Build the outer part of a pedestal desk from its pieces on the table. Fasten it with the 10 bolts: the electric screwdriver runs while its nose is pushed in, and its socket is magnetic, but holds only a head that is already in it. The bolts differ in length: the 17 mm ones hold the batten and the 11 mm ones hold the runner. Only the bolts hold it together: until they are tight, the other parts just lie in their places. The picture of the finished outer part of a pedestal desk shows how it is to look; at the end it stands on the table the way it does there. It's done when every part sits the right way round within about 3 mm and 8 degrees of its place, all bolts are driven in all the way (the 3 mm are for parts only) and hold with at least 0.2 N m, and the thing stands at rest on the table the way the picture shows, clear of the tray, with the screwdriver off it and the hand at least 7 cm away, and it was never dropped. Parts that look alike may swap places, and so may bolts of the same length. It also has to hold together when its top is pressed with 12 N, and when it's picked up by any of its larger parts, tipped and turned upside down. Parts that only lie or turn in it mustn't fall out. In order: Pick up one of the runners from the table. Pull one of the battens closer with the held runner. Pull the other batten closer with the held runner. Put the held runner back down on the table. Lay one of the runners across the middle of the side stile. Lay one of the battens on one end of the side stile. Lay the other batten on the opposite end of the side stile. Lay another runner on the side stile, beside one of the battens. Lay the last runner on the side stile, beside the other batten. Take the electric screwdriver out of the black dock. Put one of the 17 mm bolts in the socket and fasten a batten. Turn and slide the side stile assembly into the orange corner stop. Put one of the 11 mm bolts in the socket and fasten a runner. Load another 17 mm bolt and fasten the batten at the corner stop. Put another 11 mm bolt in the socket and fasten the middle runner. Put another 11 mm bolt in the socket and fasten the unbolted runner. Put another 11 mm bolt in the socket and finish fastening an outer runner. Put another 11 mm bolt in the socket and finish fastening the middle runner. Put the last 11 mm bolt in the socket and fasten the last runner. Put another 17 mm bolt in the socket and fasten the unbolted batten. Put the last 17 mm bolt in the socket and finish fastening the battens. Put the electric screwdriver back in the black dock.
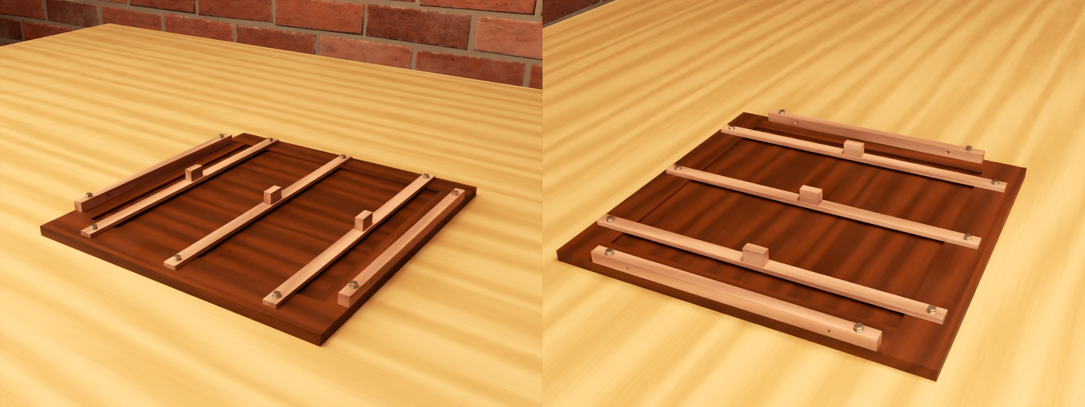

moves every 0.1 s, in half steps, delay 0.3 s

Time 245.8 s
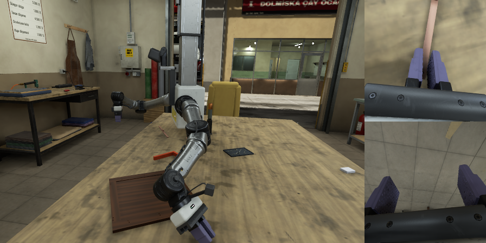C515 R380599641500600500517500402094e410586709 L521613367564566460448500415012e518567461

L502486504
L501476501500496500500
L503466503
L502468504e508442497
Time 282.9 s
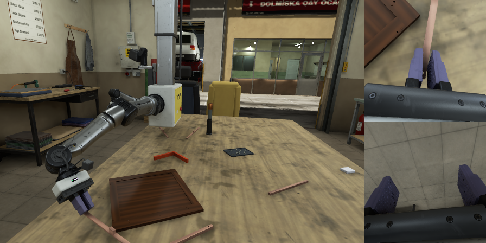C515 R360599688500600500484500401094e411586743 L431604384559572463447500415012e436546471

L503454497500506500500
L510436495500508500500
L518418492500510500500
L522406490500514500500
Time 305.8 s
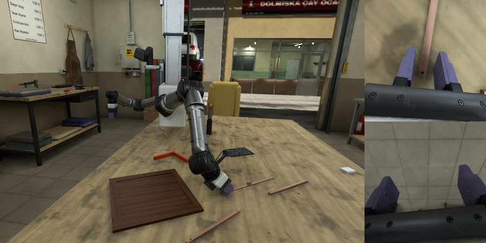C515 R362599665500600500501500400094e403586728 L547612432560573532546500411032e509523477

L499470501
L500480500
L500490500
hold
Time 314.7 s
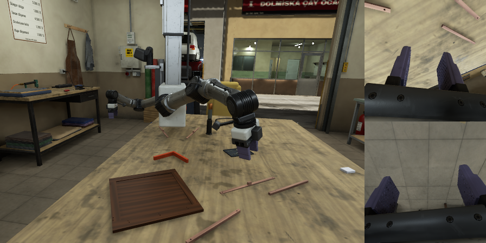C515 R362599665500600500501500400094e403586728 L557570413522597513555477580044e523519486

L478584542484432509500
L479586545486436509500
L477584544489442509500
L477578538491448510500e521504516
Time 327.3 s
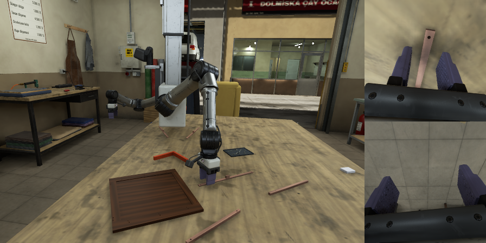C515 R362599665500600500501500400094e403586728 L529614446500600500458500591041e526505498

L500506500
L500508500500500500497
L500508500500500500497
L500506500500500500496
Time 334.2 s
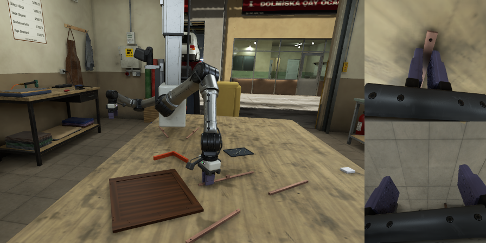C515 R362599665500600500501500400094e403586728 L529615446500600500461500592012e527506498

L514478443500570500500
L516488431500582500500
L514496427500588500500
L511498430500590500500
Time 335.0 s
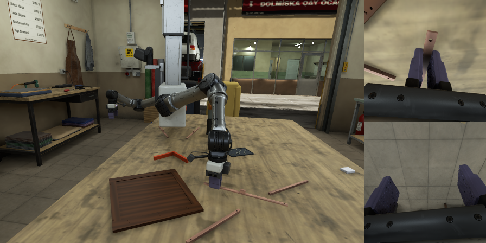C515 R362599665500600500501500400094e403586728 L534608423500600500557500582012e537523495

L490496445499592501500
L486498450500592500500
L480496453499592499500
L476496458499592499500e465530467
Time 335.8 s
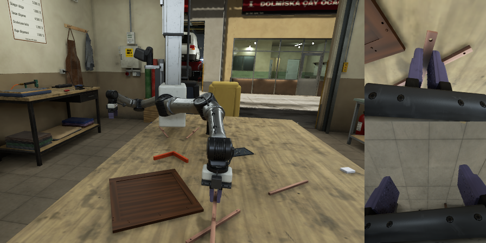C515 R362599665500600500501500400094e403586728 L528606402500600500594500465012e527542481

L456496477499592499500
L453498480500592500500e469504483
L451498483500592500500
L447496488500592500500
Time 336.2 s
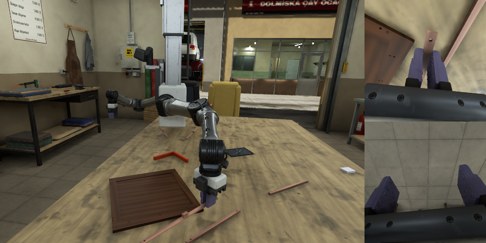C515 R362599665500600500501500400094e403586728 L521605397500600501553501415012e520547476

L440496492499592501500
L436496497499592501500
L429498501500592500500
L424498505500590500500
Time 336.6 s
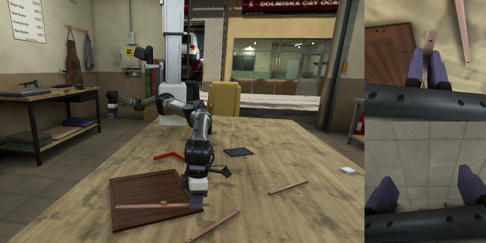C515 R362599665500600500501500400094e403585728 L510605394500600501490501401012e515547474

L425500506500586500500
L430504507499582501500
L441508509500570500500
L455510508500556500500e486498495
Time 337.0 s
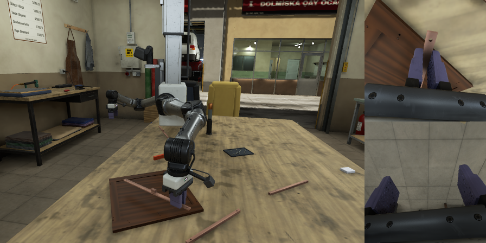C515 R362599665500600500501500400094e403585728 L495604394500600500432501427012e513547473

L470512503500538500500
L484512500500522500500
L493506499500510503500
hold
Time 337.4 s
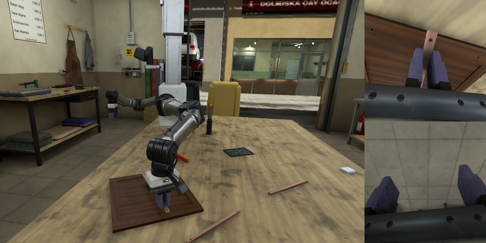C515 R362600665500600500501500400094e402587728 L485607396501600500408501461012e510547472

L501500501500500500500
L503500500
hold
hold
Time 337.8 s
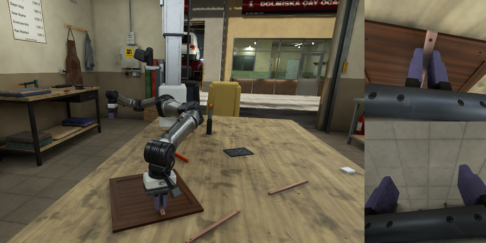C515 R362599665500600500501500400094e402586728 L484607396500600500406500465012e510548472

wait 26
L499500501
L496504507
L495510514
L491516522
L487520526
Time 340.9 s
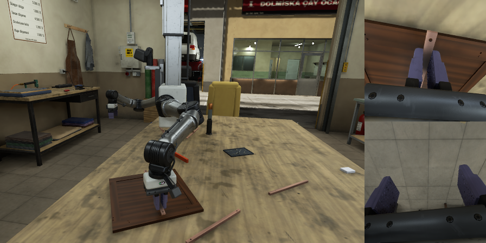C515 R362599665500600500501500400094e402586728 L484608396500600500406500465012e510548472

L487516523
L492510515
L496506504
hold
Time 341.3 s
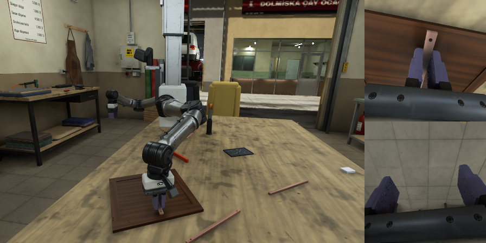C515 R362599665500600500501500400094e402586728 L482611401500600500406500465012e514547473

L500500500
hold
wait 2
L500502500
L500506500
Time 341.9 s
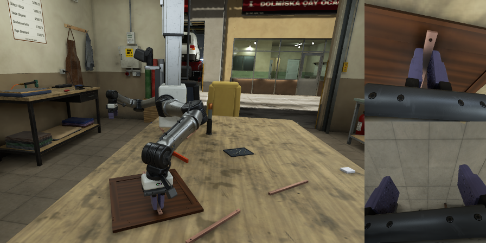C515 R362599665500600500501500400094e402586728 L481612402500600500406500465012e514547474

L500508500
L500506500
L500506500
L500506500
L500506500
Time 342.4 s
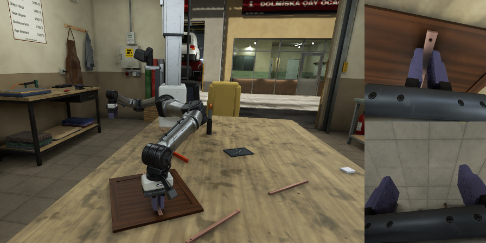C515 R362599665500600500501500400094e402586728 L482613402500600500406500465012e514547473

L500506500
L500506500
L500500500
hold
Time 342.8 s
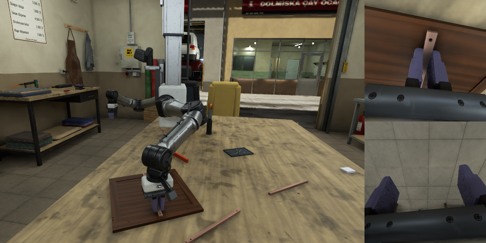C515 R362599665500600500501500400094e402586728 L482614402500600500406500465012e514548473

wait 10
L500498500
L500496500
L500498500
hold
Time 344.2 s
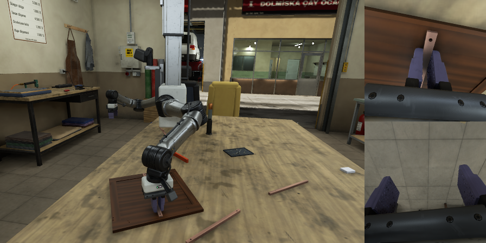C515 R362599665500600500501500400094e402586728 L482614402500600500406500465012e514548473

L499504501
hold
hold
hold
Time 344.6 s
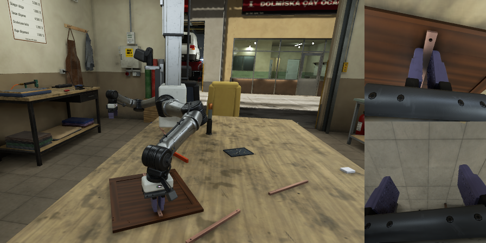C515 R362599665500600500501500400094e402586728 L482614402500600500406500465012e514548473

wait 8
L499498501
L499496501
L497496500
hold
L500502500
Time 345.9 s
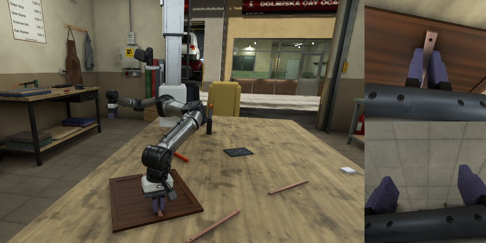C515 R362599665500600500501500400094e402586728 L481614402500600500406500465012e514548473

hold
L501504501
hold
hold
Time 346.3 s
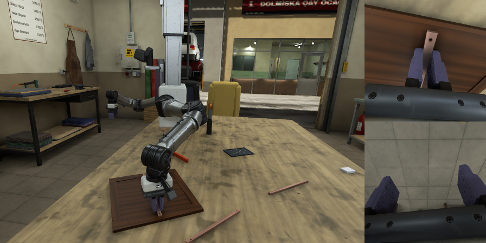C515 R362599665500600500501500400094e402586728 L481614402500600500406500465012e514548473

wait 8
L500506500
hold
hold
L501508501500500500514
hold
hold
hold
hold
hold
L499498499
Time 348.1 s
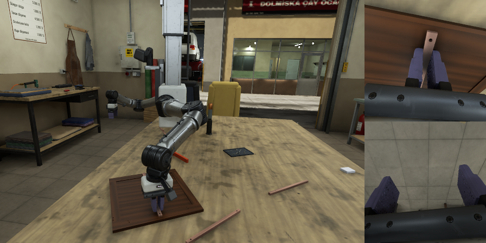C515 R362599665500600500501500400094e402586728 L481614402500600500406500465017e514548473

hold
hold
hold
L500498500
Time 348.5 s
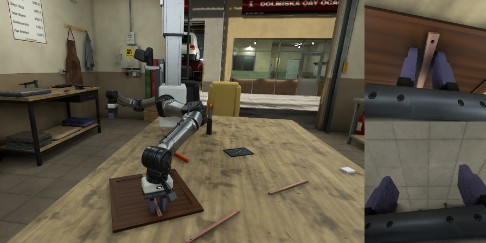C515 R362599665500600500501500400094e402586728 L481615402500600500406500465026e514548473

L501492499
L501486496
L504476493
L506470487
L509468481
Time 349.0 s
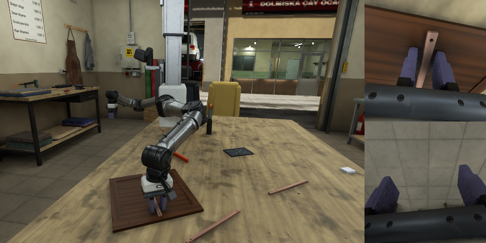C515 R362599665500600500501500400094e402586728 L481613402500600500406500465026e514548473

L507474477
L507484480
L505492486
hold
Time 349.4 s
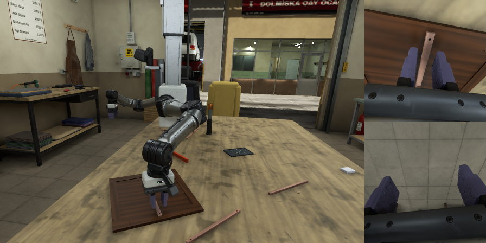C515 R362599665500600500501500400094e402586728 L483607398500600500406500465026e512547473

hold
hold
hold
hold
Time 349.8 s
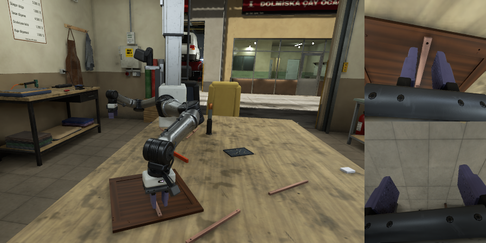C515 R362599665500600500501500400094e402586728 L483606396500600500406500465026e510547472

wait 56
L499500501
L498504506
L495508512500500500503
L493516520
L492520525
L492520525
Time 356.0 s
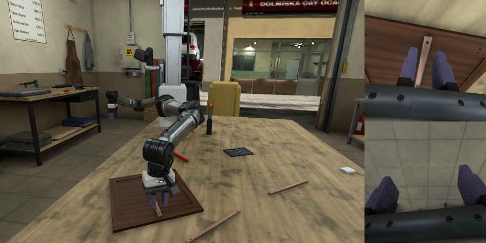C515 R362599665500600500501500400094e402586728 L483607397500600500406500465026e511547472

L493518520500498500497
L495516512
L497514503
L500514500
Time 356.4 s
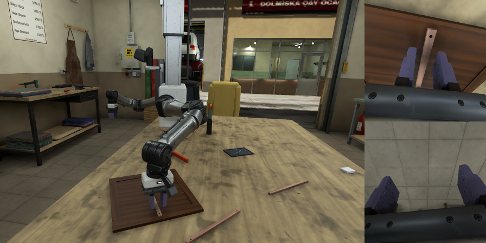C515 R362599665500600500501500400094e402586728 L481611402500600500406500465029e515547474

L500512500
L500508500
L500504500
hold
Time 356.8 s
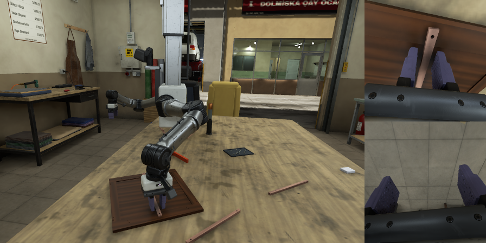C515 R362599665500600500501500400094e402586728 L481614403500600500407500464026e515548474

L500500500500500500503
hold
hold
hold
L500500500500500500497
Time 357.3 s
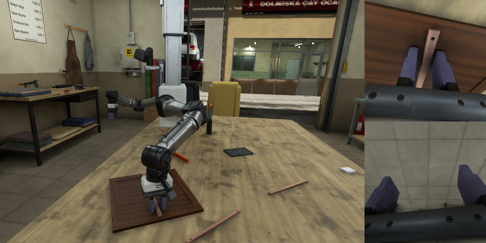C515 R362599665500600500501500400094e402586728 L481614403500600500407500464026e515548474

hold
hold
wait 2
L500500500500500500497
hold
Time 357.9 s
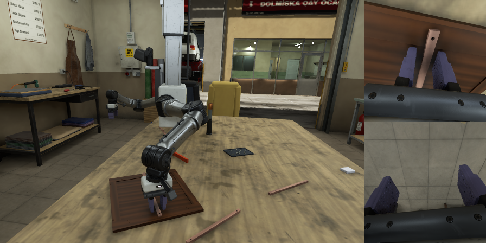C515 R362599665500600500501500400094e402586728 L481614403500600500407500464026e515548474

L500500500500500500497
hold
L500500500500500500497
hold
